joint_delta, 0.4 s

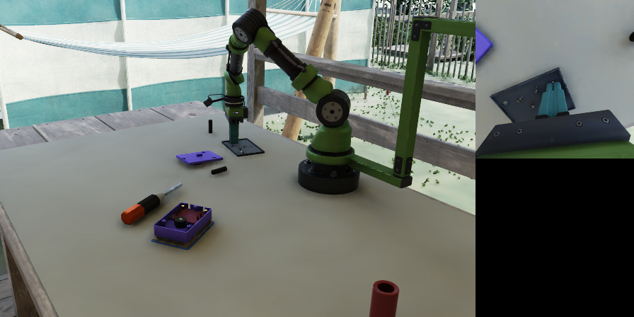R joints 49 46 -48 104 28 59 70, 38 -422 15, 0 0 -100, -42 -91 0, 2. Camera 923 906 548, -53 -77 -35, -83 56 1

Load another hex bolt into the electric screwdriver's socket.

R471478481506482506516501
